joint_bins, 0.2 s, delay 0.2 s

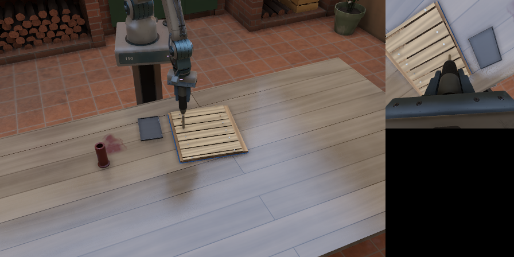R joints -21 35 -3 113 3 32 34, 501 153 186, 0 0 -100, -30 -95 0, 34. Torso joints 604. Base. Camera 1711 56 1097, -74 8 -66, 12 99 0

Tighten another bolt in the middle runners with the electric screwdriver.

128 129 128 127 128 127 128 56 128 128 128 128
